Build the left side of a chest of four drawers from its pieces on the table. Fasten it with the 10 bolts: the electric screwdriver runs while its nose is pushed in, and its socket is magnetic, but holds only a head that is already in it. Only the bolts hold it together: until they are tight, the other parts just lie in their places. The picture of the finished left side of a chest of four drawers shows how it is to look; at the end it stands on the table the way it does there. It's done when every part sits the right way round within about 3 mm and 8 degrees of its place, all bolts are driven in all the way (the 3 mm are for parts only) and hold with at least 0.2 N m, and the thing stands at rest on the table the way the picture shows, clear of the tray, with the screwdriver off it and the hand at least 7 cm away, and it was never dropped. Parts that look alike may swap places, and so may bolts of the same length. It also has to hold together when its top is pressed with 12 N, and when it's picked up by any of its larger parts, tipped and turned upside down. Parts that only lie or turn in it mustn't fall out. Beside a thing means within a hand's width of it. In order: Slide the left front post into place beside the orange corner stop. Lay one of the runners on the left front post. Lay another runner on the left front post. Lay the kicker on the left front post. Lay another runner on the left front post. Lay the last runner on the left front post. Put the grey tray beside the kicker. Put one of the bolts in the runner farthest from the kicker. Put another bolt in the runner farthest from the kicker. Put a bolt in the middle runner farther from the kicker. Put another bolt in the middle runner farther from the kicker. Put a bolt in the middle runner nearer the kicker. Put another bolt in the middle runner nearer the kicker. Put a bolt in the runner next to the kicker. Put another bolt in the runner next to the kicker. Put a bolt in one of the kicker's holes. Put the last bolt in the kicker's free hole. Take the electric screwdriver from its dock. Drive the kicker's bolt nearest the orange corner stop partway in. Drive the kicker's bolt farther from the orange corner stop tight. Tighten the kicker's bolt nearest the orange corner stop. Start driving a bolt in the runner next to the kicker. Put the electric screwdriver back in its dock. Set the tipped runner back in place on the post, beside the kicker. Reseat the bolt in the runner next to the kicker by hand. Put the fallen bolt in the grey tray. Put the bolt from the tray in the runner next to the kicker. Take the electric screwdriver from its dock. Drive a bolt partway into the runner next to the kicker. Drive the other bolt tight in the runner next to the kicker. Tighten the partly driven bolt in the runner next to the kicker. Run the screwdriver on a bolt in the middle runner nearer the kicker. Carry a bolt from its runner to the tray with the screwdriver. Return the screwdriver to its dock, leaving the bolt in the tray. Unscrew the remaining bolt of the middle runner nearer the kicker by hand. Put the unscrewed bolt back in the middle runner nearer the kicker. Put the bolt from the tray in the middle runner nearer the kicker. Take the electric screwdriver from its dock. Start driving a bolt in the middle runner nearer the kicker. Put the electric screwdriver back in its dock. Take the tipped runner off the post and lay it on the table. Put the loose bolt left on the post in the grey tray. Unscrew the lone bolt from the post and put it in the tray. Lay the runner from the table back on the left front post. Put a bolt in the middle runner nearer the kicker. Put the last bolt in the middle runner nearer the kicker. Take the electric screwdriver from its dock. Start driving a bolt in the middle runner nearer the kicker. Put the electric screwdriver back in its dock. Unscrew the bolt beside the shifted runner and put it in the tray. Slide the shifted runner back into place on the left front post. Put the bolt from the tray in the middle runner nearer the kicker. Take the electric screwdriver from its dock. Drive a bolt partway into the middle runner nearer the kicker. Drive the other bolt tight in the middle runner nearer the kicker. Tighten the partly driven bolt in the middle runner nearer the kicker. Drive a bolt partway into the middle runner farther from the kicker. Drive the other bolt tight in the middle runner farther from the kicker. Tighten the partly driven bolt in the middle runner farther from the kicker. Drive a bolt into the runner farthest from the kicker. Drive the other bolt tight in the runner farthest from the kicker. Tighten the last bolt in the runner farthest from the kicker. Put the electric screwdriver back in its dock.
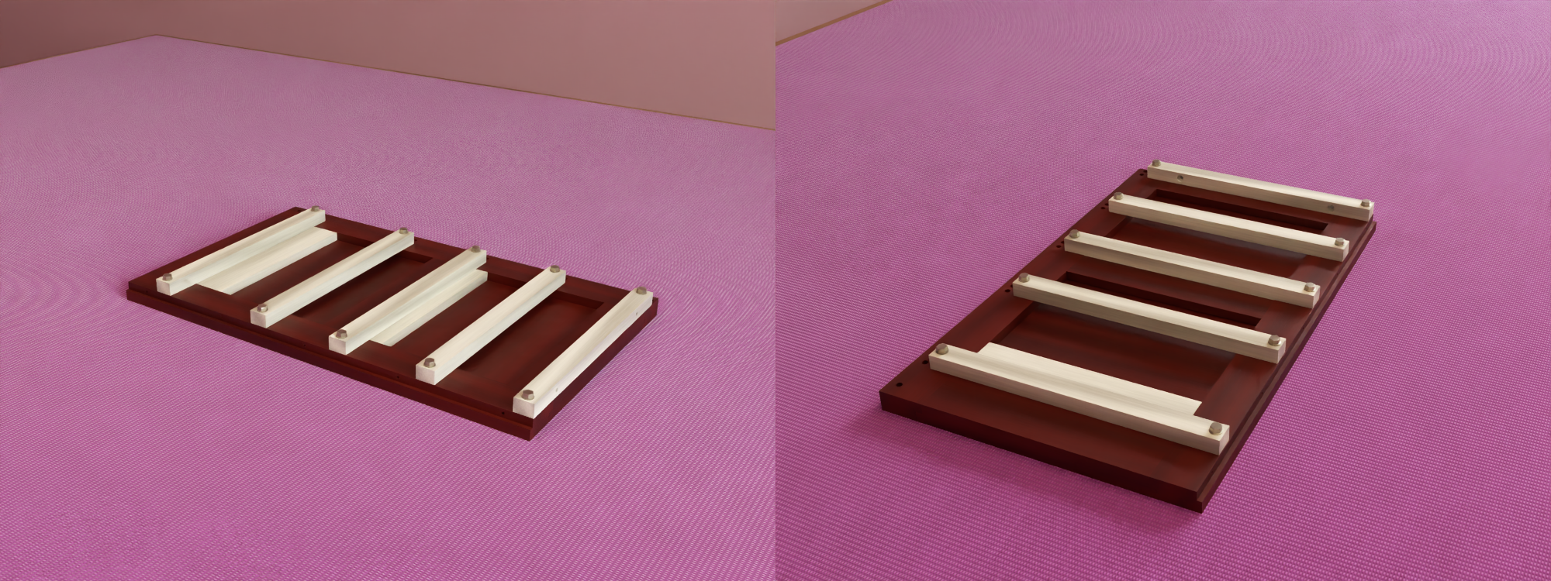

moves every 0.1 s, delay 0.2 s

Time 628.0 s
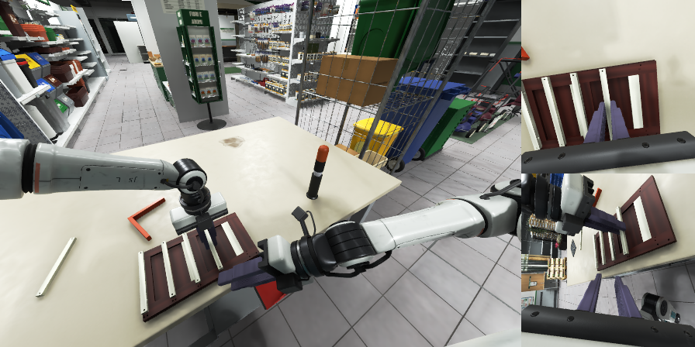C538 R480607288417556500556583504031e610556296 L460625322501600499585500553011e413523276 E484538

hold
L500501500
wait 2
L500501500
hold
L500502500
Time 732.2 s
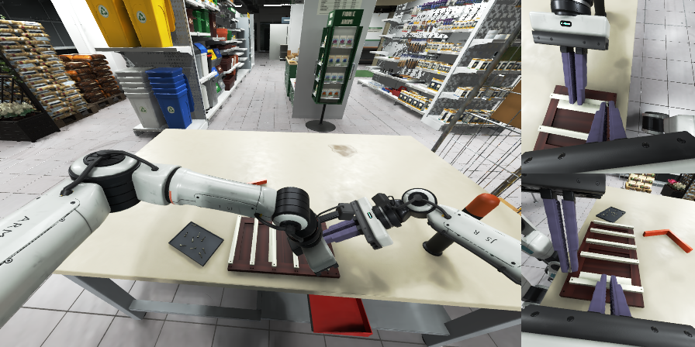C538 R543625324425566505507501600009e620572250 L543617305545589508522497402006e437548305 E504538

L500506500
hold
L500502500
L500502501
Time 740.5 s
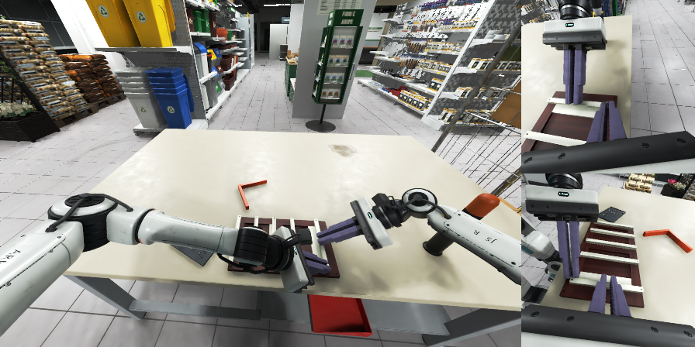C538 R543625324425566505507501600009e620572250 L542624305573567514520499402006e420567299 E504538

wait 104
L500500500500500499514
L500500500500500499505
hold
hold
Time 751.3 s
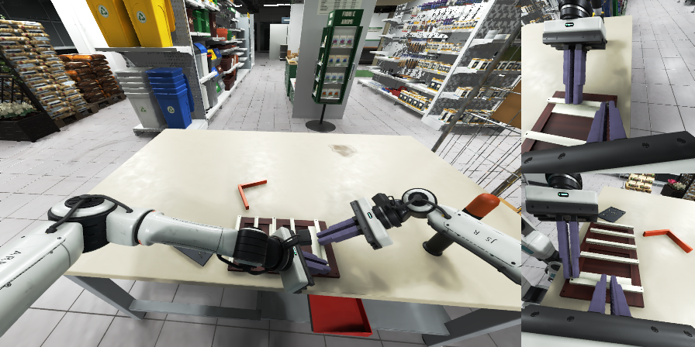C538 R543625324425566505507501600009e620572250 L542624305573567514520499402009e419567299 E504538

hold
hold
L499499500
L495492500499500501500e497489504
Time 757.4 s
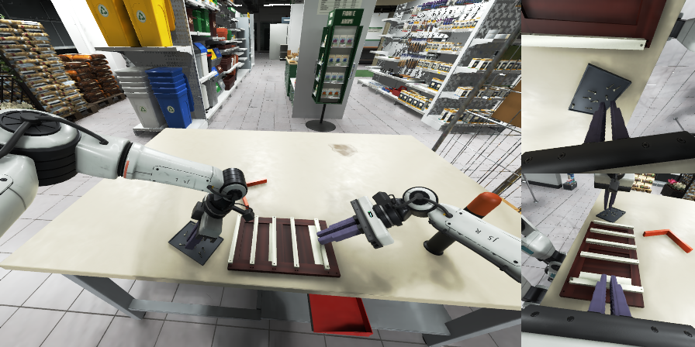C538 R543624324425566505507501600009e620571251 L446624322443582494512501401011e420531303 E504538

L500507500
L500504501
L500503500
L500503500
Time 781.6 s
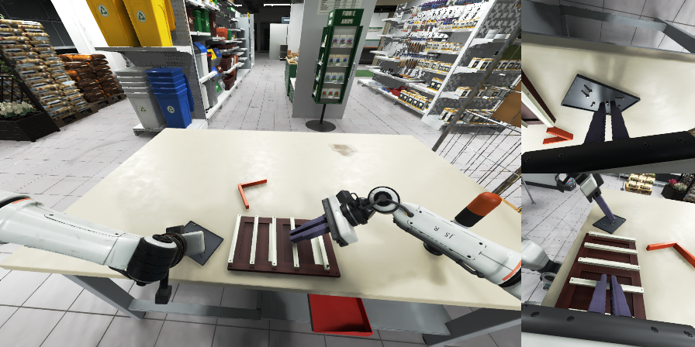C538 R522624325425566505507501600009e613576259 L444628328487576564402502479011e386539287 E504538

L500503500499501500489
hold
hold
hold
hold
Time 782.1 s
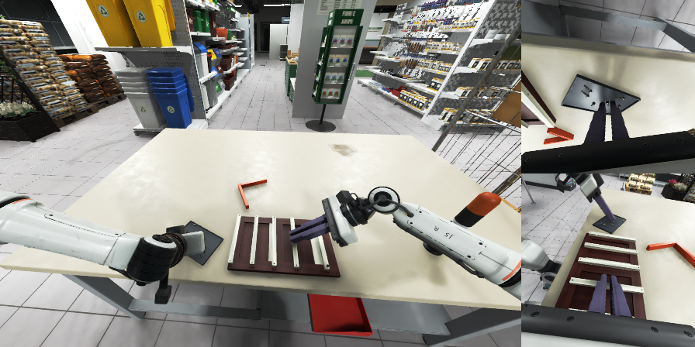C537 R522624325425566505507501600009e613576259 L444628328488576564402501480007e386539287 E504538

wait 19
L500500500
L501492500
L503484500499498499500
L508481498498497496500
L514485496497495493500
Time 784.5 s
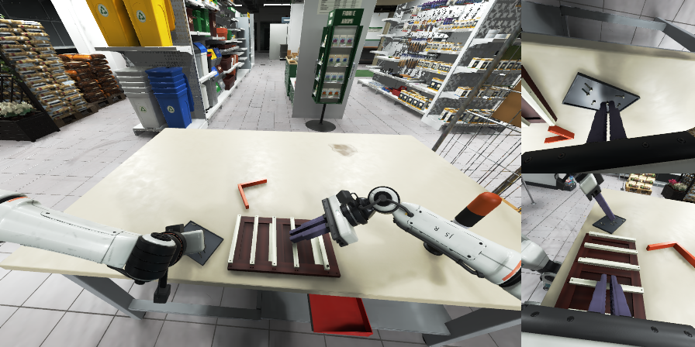C538 R522624325425566505507501600009e613576258 L444626327488576563402502480006e386538286 E504538

L522492494496493490500
L528497493494491488500
L530499492493490486500
L530500492493490486500
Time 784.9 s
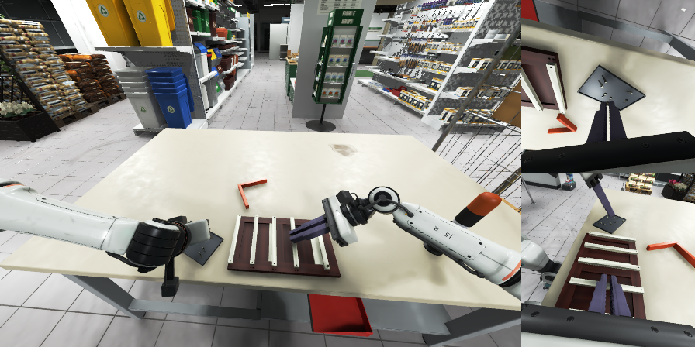C538 R522624325425566505507501600009e613576259 L452620325492581558405512470006e386536287 E504538

L530500492493490487500
L531499492493489487500
L530499492493489487500
L530499492492489488500e512502508
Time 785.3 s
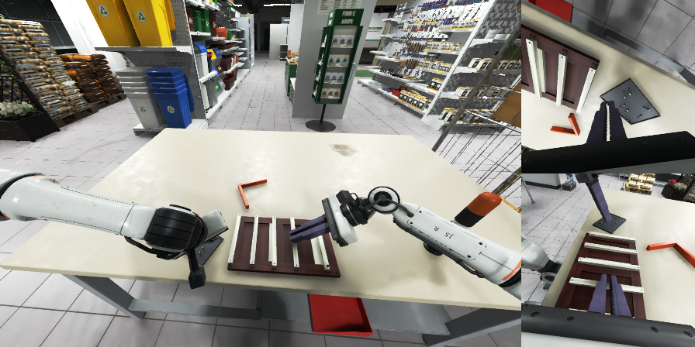C538 R522624325425566505507501600009e613576259 L465619322500588548415525454006e391537291 E504538

Re499498501 L530499491492489488500
L530499492491489489500
L530499492491489489500
L530500491491489489500
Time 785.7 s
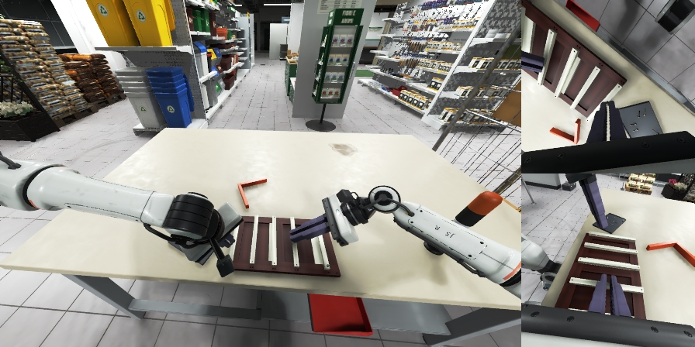C538 R523623325425566505507501600009e613575259 L478617318508592538430533436006e397538295 E504538

L530499491490488490500
L530498491490488490500
L530498491490489490500
L530499492490489491500
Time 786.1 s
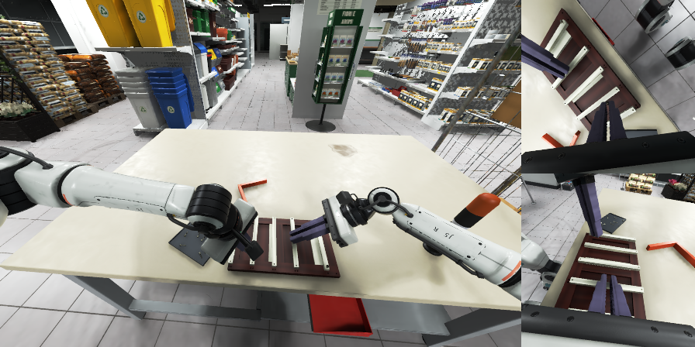C538 R523625325425566505507501600009e613576259 L491618315517595526448531420006e403542298 E504538

L529499492489488492500
L529498491488488492500
L529498491488488492500
L530498492489488493500
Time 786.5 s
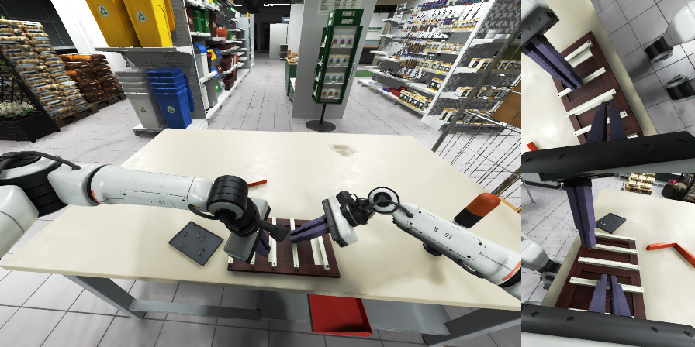C538 R522625325425566505507501600009e613576259 L504617312525596514467522408006e410546301 E504538

L530499492488488494500
L528500492488489494500
L523502494491491495500
L517505495494494496500
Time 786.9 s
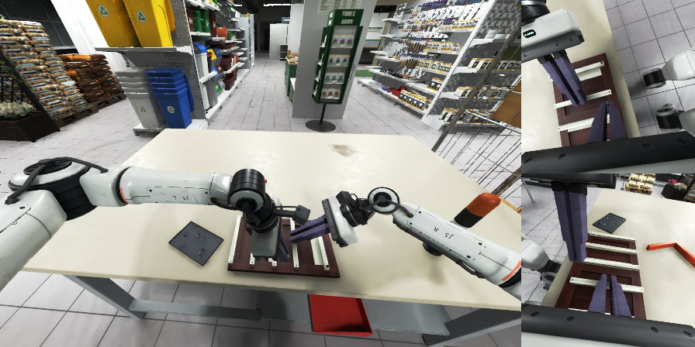C538 R522625325425566505507501600009e613576259 L517616308533595502486507401006e417550302 E504538

L509509497497496498500
L503510499499498499500
L500507500
L499504501
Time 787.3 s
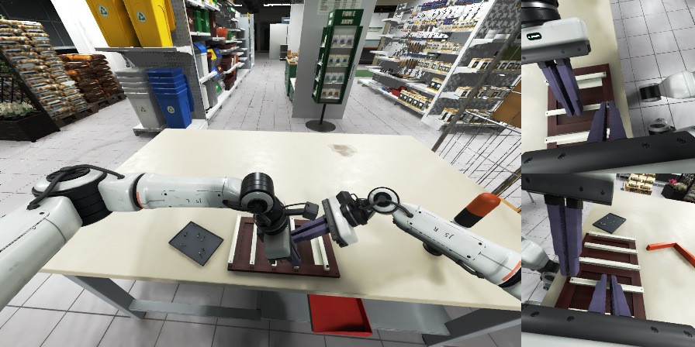C538 R522625325425566505507501600009e613576259 L523619306537593497495499400006e421554303 E504538

L499503501
hold
L500501500
hold
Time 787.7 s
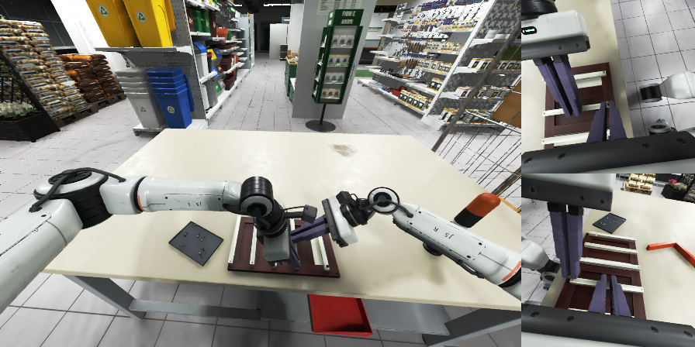C538 R522625325425566505507501600009e613576259 L523620307537593497495499400006e421556302 E504538

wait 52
L500502501
L500504501
L500504500
L500503500
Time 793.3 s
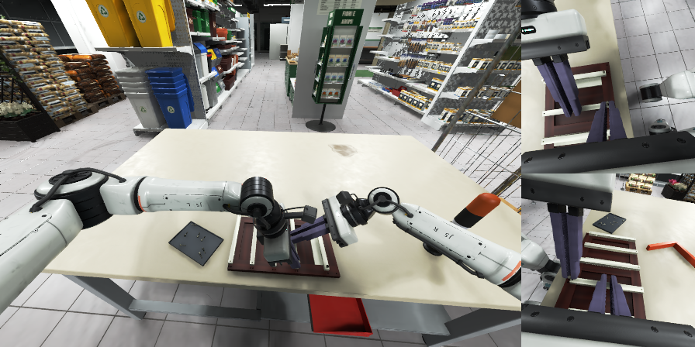C538 R522625325425566505507501600009e613576259 L523621307537593498495499400006e421556302 E504538

L500502500
hold
L500502501
hold
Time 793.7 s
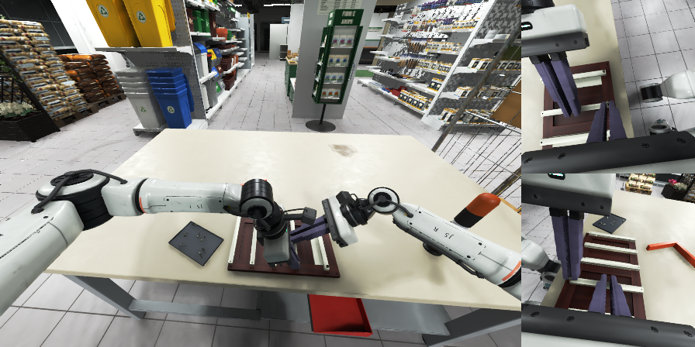C538 R522625325425566505507501600009e613576259 L523622307537593497495499400006e421556302 E504538

hold
L500501500500500500500
hold
L501501501500500498500
L501501501499500495500
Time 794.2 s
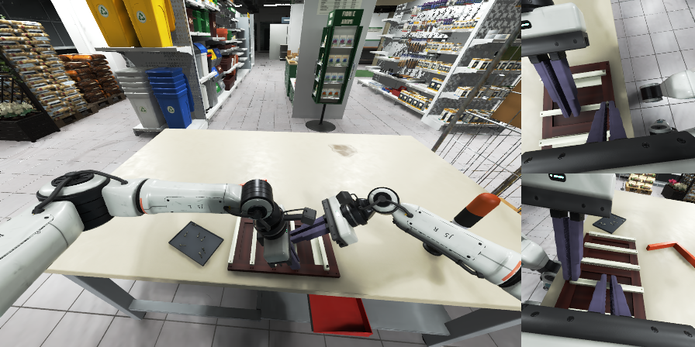C538 R522625325425566505507501600009e613576259 L523622307537593497495499400006e421557302 E504538

L500501500499500492500
L500501500500500489500
L500501500500500487500
L500501501499500486500
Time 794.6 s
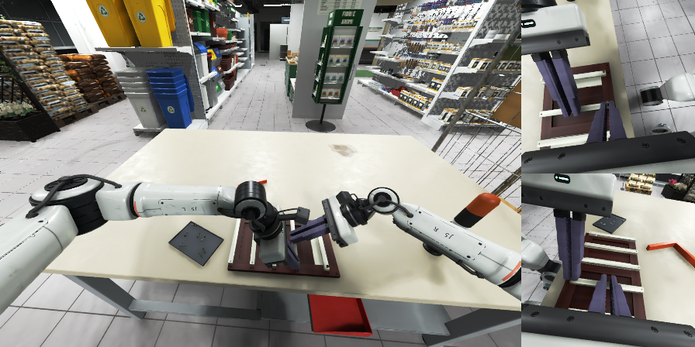C538 R523625325425566505507501600009e613576259 L523622307544590496495498400006e417559301 E504538

L500501501499500486500
L500501501499500489500
L500502501499500493500
L500502501500500496500
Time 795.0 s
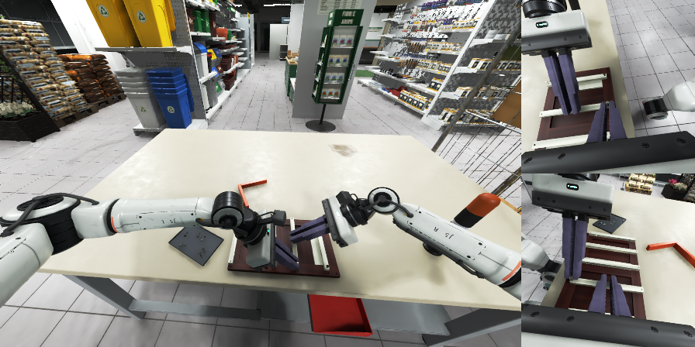C538 R523625325425566505507501600009e613576259 L522623307561579496495499400006e406565295 E504538

hold
hold
hold
hold
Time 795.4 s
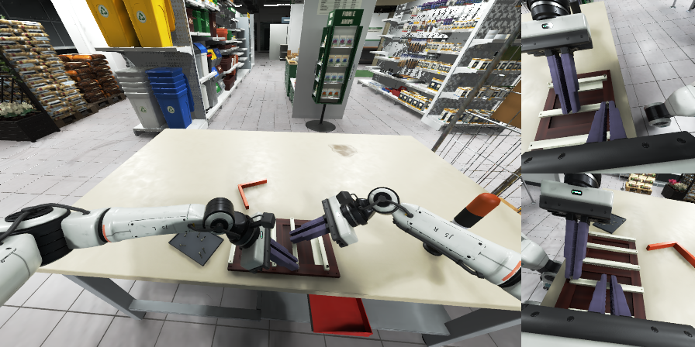C538 R523625325425566505507501600009e613576259 L521623307566575495494499400006e403568293 E504538

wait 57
L500501500500500500514
L500501500500500500505
hold
hold
hold
hold
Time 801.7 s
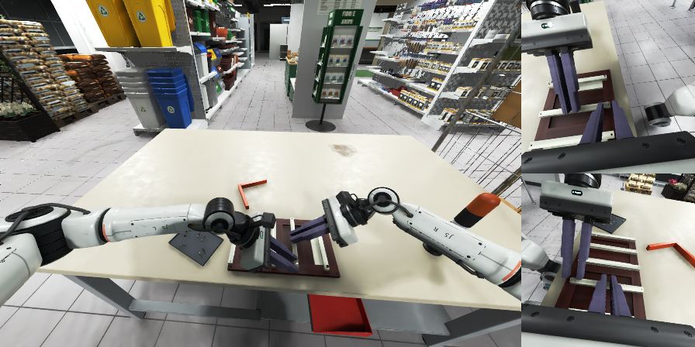C538 R522625325425566505507501600009e613576259 L521624307566575495494499400020e403568293 E504538

L500500500
L497494500
L493486501501501500500
L486484504505503502500
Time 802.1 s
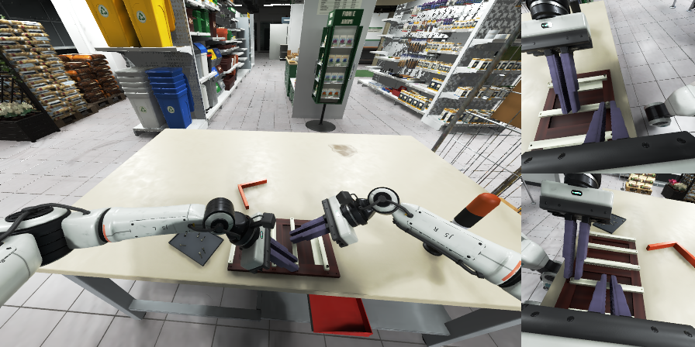C538 R522625325425566505507501600009e613576259 L521623307566575495494498400011e403568293 E504538

L480488506509506503500
L476493508512508504500e485484496
L475497508514510506500
L474499509515510506500
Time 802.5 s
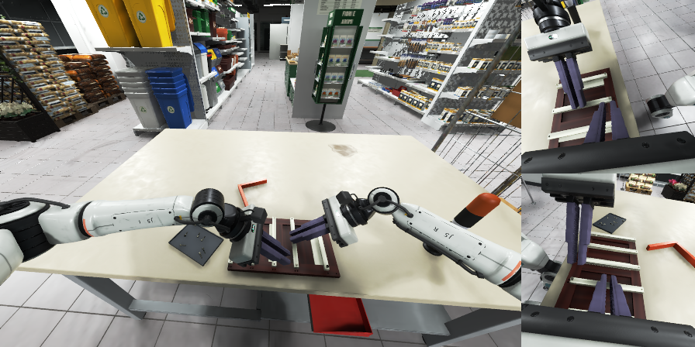C538 R522625325425566505507501600009e613576259 L514617308564577499488508401011e399563292 E504538

L474499509515510506500
L474499509515511507500
L474499509514511507500
L474500509514510507500
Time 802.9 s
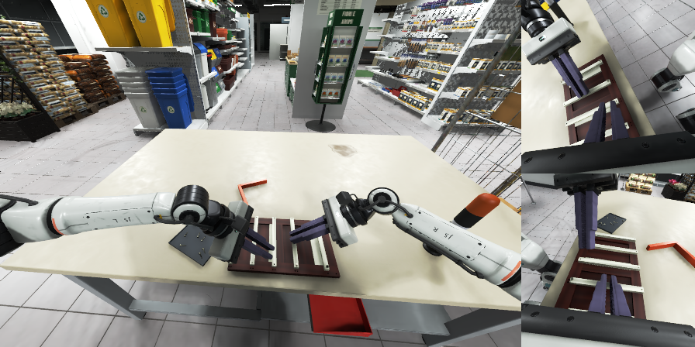C538 R522625325425566505507501600009e613576259 L503617312558581508472529408011e392558289 E504538

L474500509514510507500
L474499510513511508500
L474499509513511509500
L474500509513511509500
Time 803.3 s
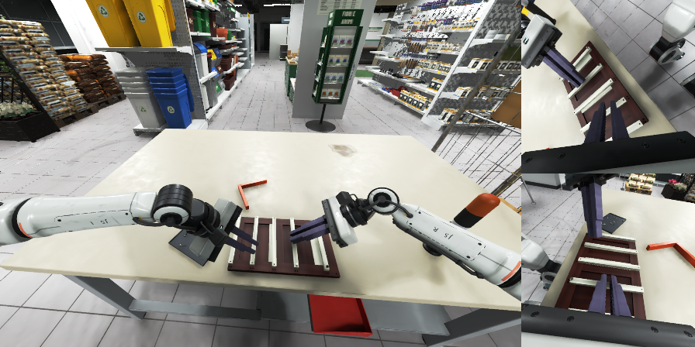C538 R522625325425566505507501600009e613576259 L492616315551584517454544422011e386554285 E504538

L474500509512511509500
L473501509512511509500
L473501508511511510500e489490490
L473501509511511511500
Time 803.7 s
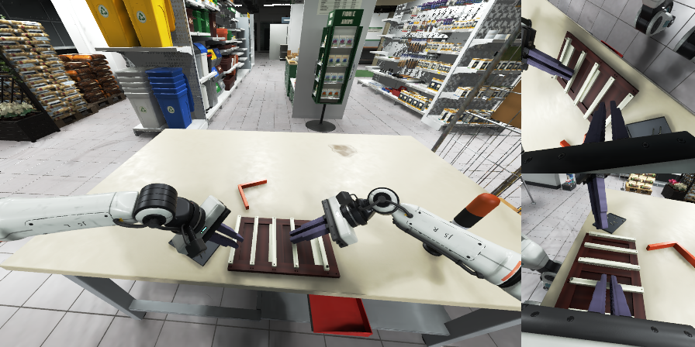C538 R522625325425566505507501600009e613576259 L481616319544586526436550441011e380551281 E504538

L474501510511511511500
L474501509511511511500
L474500509510511511500
L474500509510511512500
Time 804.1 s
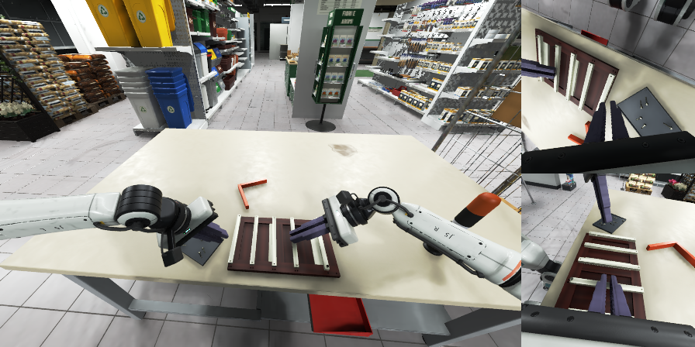C538 R522624325425566505507501600009e613576259 L469617322535587534420547462011e376547276 E504538

L474501509509511512500
L474502509509511512500
L473502509509511512500
L473502509508511513500
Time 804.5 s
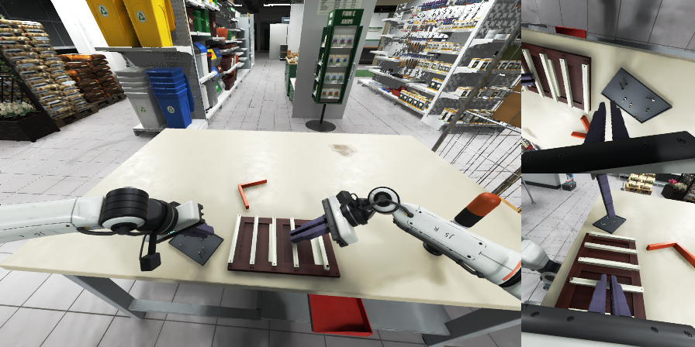C538 R522624325425566505507501600009e613576259 L458617326527587542408536483011e372545271 E504538

L473502509508511514500
L473502509508511514500
L474502509508511513500e494496490
Re499500501 L478504508506509511500
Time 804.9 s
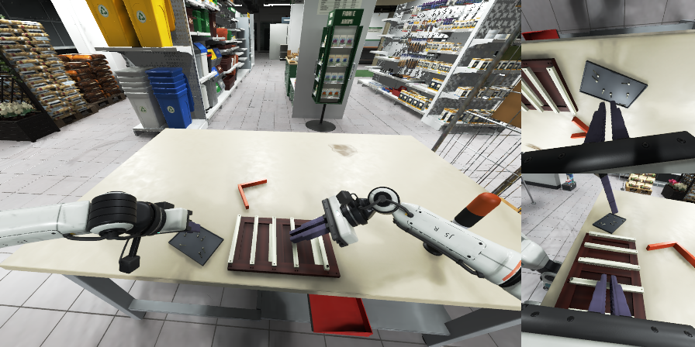C538 R522624325425566505507501600009e613576259 L446619329518585549402518504011e369545266 E504538

L483507506505507509500e497500494
L490511504503504505500
L496514501501501502500
L499509501
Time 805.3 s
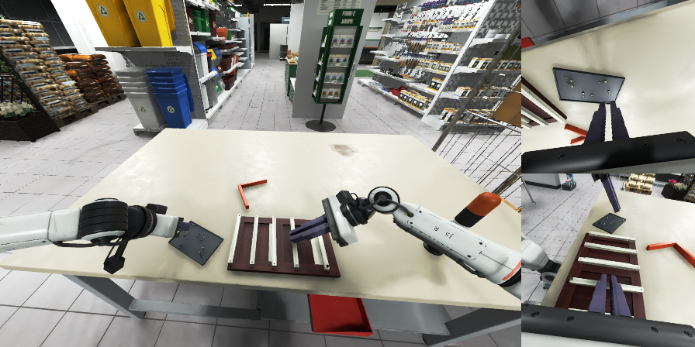C538 R522624325425566505507501600009e613575259 L437621332512583555402502518011e367543262 E504538

hold
hold
hold
hold
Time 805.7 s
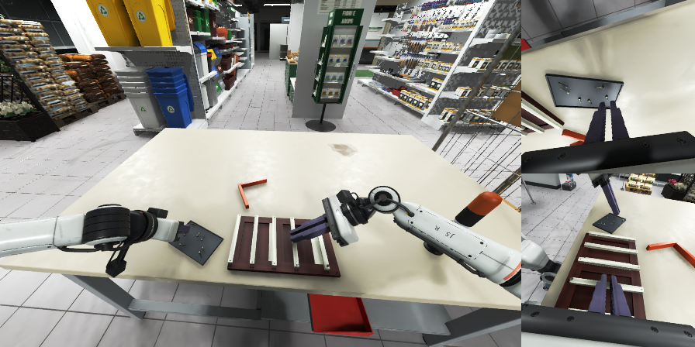C538 R523624325425566505507501600009e613575259 L436624333511582556402501518011e367544263 E504538

hold
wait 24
L500502500
L500507499500499500500
L500509499500498500500
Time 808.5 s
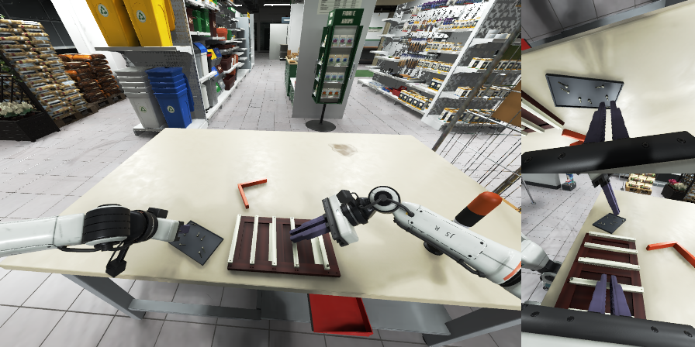C538 R522624325425566505507501600009e613575259 L437624333511582556402502518011e367544263 E504538

L500508500
L500506500
L500505500
L500503500
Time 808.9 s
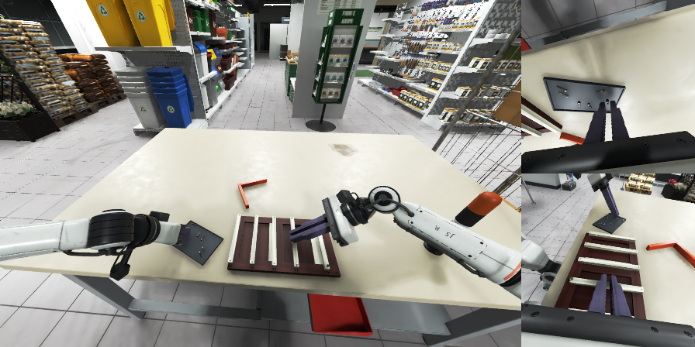C538 R522624325425566505507501600009e613575259 L437627332510582556401502516011e368545264 E504538

L500503500
L500503500500500500489
hold
hold
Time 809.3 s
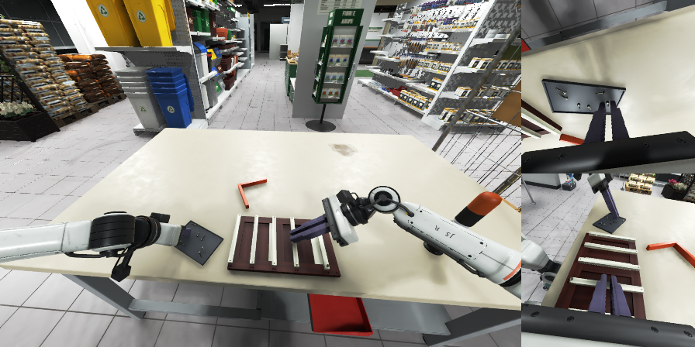C538 R522624325425566505507501600009e613575259 L436628332510582556401501516011e368546264 E504538

hold
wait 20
L500501500
L501494500
L502485500499499499500
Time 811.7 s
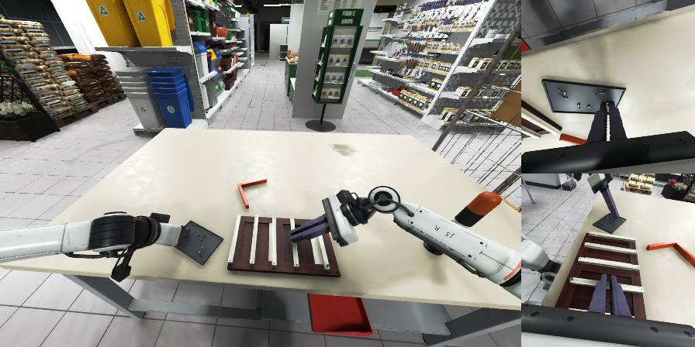C537 R522624325425566505507501600009e613575259 L436628332510582556401501516006e368546264 E504538

L507481501497497498500
L514484502495495496500
L524491504493492492500
L530496505492490489500
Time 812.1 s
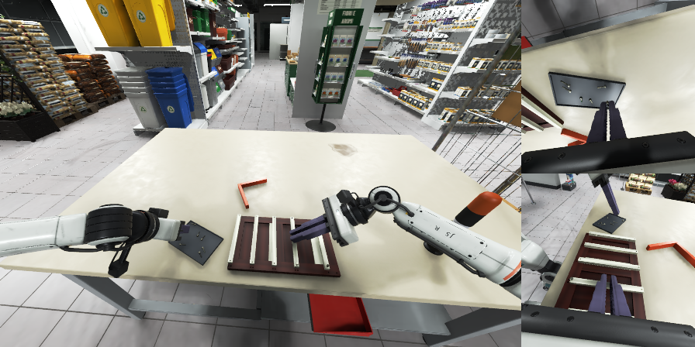C538 R523624325425566505507501600009e613575259 L438623332511583555401503514006e368544264 E504538

L532499505491489489500
L533500505490489489500e519498526
L534500505490489489500
L534499505490488489500
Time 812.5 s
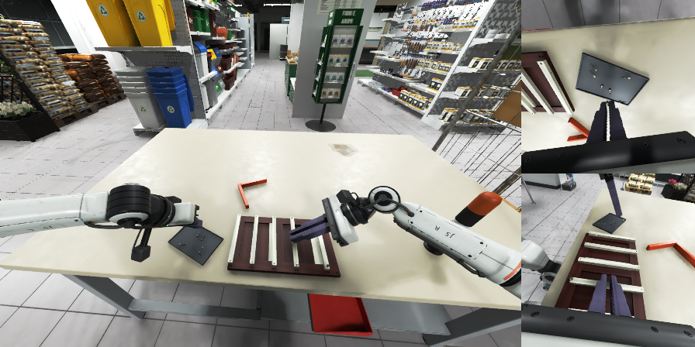C538 R522624325425566505507501600009e613575259 L450619334515587546402518499006e374544274 E504538

L534499504489488490500
L533498505489488491500
L533499505489488491500
L533499504489488491500
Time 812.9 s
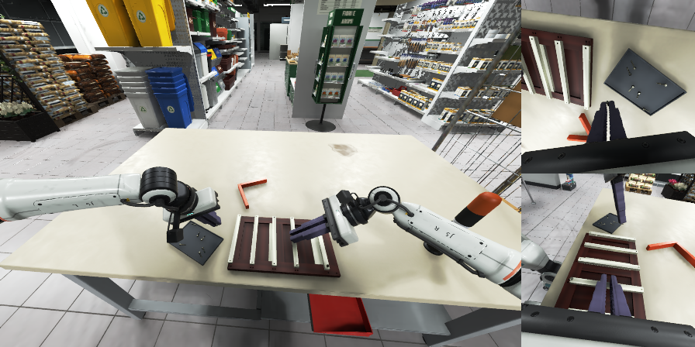C538 R522624325425566505507501600009e613575259 L465619336522591535408531477006e383544284 E504538

L533498504489487492500
L533499505488487492500
L533499505488488493500
L532499505488488494500
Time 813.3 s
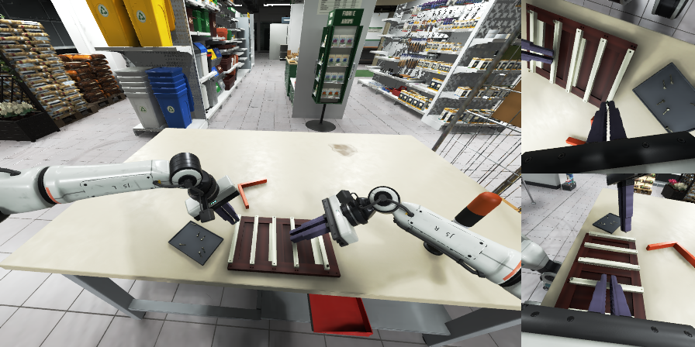C538 R522624325425566505507501600009e613575259 L480618338528593523418535454006e393546292 E504538

L533498505488488494500e528502514
L533498505488487494500
L533499506487487495500
L533499505487488495500
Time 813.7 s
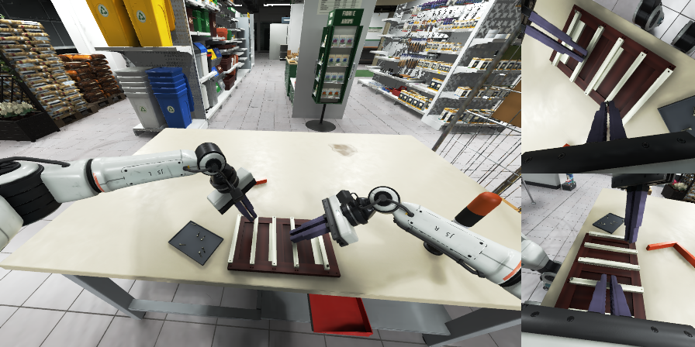C538 R522624325425566505507501600009e613575259 L494617341533594511432532434006e405548299 E504538

L533499505487488496500
L533499505487487497500
L533499504487488497500
L532499504487488497500
